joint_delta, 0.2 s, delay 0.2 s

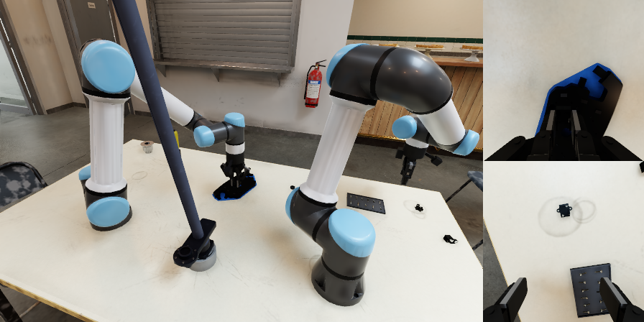R joints -39 13 109 122 90 -119, 552 -649 128, 0 1 -100, -98 18 0, 85. L joints 38 13 119 133 91 38, 363 16 77, 2 0 -100, 1 100 0, 18. Camera -506 -309 682, 83 28 -48, 33 -94 1

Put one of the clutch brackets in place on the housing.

L498504504509498499482
